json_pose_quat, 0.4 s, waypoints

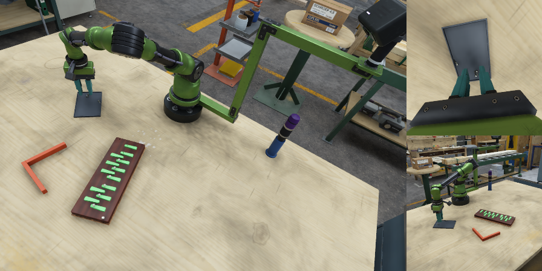R 229 -324 810, 0 0 -100, 73 -68 0, 25. Camera 654 378 1460, -62 -24 -74, -53 83 18
{"arm": {"position": [0.229, -0.324, 0.810], "rotation": [0.002, -0.918, -0.398, 0.001], "gripper": 0.025}}

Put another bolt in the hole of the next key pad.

{"arm": {"position": [0.227, -0.327, 0.804], "rotation": [0.000, -0.917, -0.398, 0.001]}}
